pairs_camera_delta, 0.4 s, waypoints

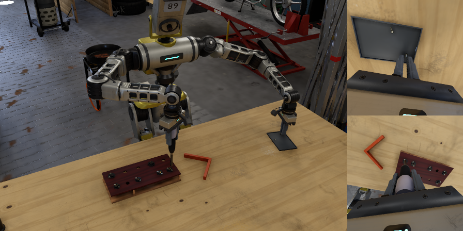R -6 97 1333, -2 83 56, -58 45 -68, 34. L 572 82 1717, -1 83 55, -13 -55 83, 10. Base. Camera 1794, 0 -84 -55

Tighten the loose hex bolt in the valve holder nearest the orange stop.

R: position x=+0 y=+4 z=+9 rotation rx=-0.3 ry=+0.1 rz=-0.1 grip=-10 | L: position x=+0 y=-7 z=-5 | base forward=+0 left=+0 turn_left=+0.0
